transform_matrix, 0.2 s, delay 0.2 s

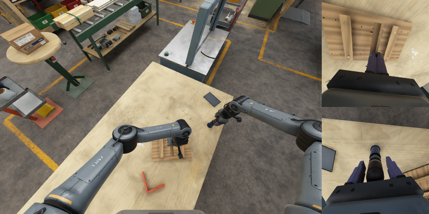R 492 -432 135, 1 -1 -100, -96 26 -1, 60. L 321 -76 104, -2 16 -99, -2 99 16, 4. Base. Head 0 64. Camera 222 0 931, 44 0 -90, 0 -100 0
right matrix: -0.264 -0.964 0.007 0.492 -0.964 0.264 -0.006 -0.432 0.004 -0.008 -1.000 0.135; gripper: 0.060
left matrix: -1.000 -0.020 -0.017 0.321 -0.022 0.986 0.164 -0.076 0.013 0.164 -0.986 0.104; gripper: 0.004
base: 0.000 0.000 0.000
head: 0.002 1.118

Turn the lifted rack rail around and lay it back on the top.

right matrix: -0.265 -0.964 0.003 0.492 -0.964 0.265 -0.002 -0.432 0.001 -0.003 -1.000 0.167
left matrix: -0.988 0.150 0.023 0.324 0.152 0.977 0.150 -0.067 0.000 0.152 -0.988 0.116; gripper: 0.000
head: 0.004 1.118
